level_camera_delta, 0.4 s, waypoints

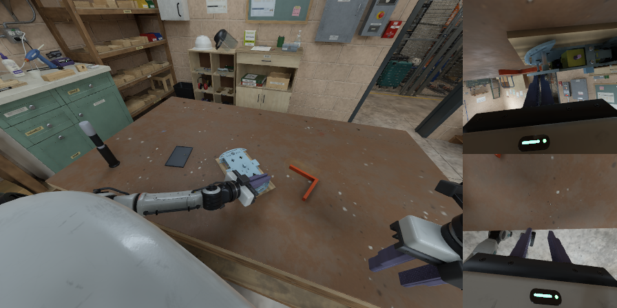R 344 414 71, 0 100 0, 88 0 -47, 44. L 141 502 397, 78 31 55, -57 0 82, 6. Base. Head 33 43. Camera 557, 0 68 73, 100 0 0

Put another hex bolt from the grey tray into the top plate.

R500500500 L500501500500500500515 B500500500
